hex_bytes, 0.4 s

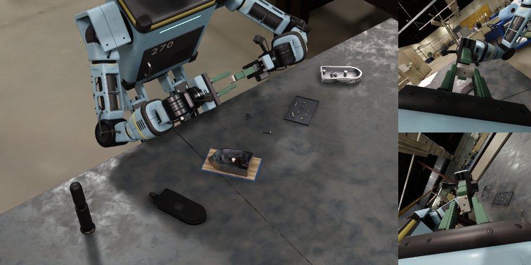R 52 1104 1400, 82 0 58, 41 70 -58, 32. L 72 1105 1414, -81 0 -58, -41 71 57, 34. Base. Camera 2164, -3 69 72, 100 4 0

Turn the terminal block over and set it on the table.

7FE80168C800800800B5475484078A7A271A79DBF7800800800
